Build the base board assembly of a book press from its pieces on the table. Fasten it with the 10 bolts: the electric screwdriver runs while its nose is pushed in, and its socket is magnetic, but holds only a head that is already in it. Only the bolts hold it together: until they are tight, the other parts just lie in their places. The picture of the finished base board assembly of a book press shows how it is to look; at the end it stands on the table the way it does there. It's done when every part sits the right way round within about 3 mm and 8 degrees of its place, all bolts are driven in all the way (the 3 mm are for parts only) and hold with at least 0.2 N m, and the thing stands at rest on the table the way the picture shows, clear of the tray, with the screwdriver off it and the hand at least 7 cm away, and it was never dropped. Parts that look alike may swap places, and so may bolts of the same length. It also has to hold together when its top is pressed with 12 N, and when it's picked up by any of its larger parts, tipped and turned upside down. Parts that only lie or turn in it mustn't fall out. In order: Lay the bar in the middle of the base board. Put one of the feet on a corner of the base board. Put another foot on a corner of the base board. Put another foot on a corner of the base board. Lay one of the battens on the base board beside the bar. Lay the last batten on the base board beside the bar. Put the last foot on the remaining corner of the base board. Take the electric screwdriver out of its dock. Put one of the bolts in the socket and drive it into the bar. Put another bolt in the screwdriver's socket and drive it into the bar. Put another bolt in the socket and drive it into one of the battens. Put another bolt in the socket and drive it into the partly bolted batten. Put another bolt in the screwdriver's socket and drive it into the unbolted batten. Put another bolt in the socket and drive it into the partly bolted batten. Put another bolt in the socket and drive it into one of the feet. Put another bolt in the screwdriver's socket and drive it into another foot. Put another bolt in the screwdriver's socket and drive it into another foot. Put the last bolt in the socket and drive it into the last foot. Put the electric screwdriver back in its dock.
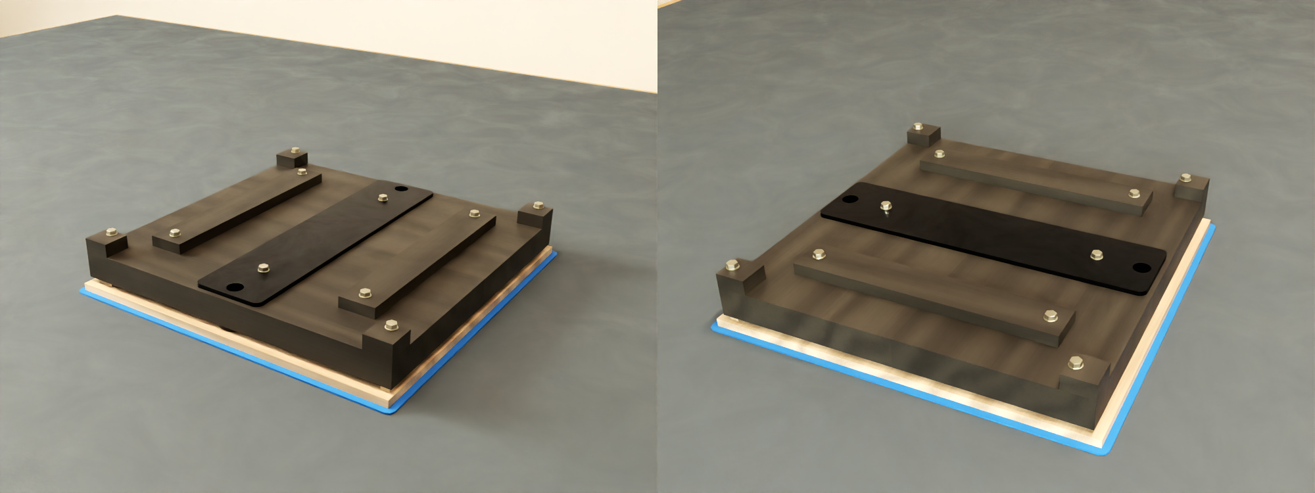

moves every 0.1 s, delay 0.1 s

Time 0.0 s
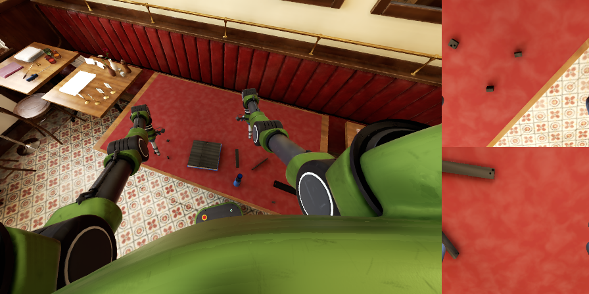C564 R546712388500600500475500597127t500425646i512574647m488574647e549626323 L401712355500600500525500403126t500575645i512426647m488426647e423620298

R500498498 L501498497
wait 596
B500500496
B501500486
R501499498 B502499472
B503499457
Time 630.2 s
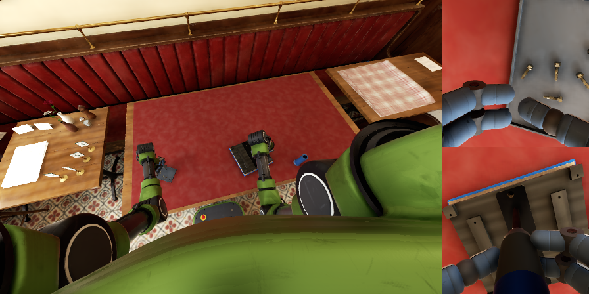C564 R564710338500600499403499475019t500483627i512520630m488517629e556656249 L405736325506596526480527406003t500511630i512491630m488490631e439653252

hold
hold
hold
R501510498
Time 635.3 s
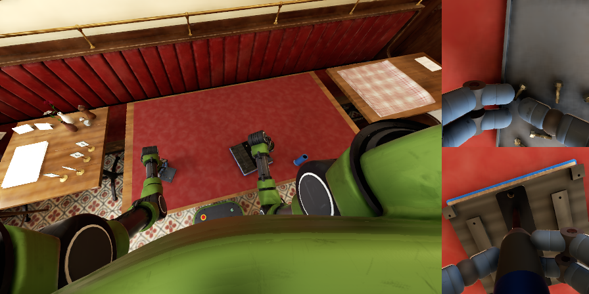C564 R564711338499600499403499475019t500483627i512520630m488516629e556656249 L406745326506596526478526406002t500510629i512491630m488490631e438652255

Lt500496501
Lt500497501m500505500
Lt500498499i500503498m500504498
Lt500492495i500508495m500508495
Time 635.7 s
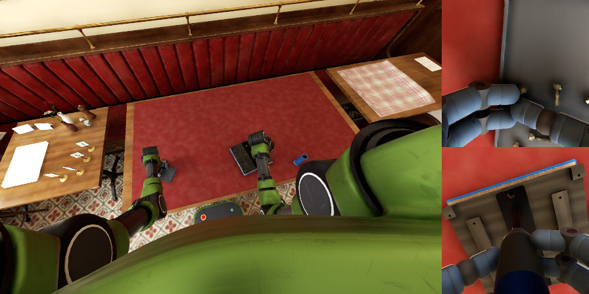C564 R564711338499600499403499475019t500483627i512520630m488516629e556656249 L406745326506596526478527406000t500505628i512495631m488495631e438652255

L501501500t500487491i500511493m500512492
L501499500t500488491i500511494
L501496500t500491494i500508496m500508496
L501493500t500496498i500505498m500504498
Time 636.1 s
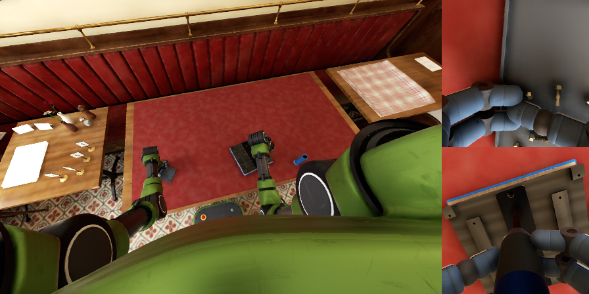C564 R564711338499600499403499475019t500483627i512520630m488516629e556656249 L407745325506596526478526406000t500502627i512497629m488498629e438652255

L501489500m500503498
L501485500i500504498m500503498
L501481500t500496498i500503498
L501483500
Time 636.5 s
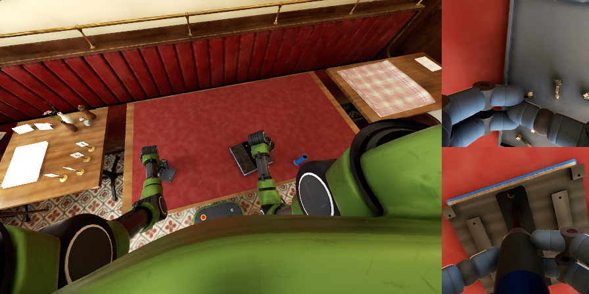C564 R564711338499600499403499475019t500483627i512520630m488516629e557656249 L407742325506596526478527406000t500503627i512498629m488497630e438653254

Li500504498
L501494500
hold
Li500503498
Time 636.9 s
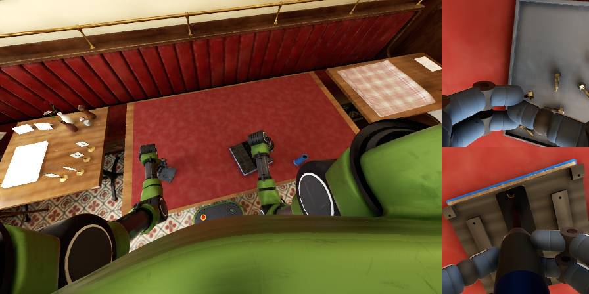C564 R564711338499600499403499475019t500483627i512520630m488516629e556656249 L407739325506596526478527406000t500503627i512498630m488497630e439653252

hold
hold
hold
hold
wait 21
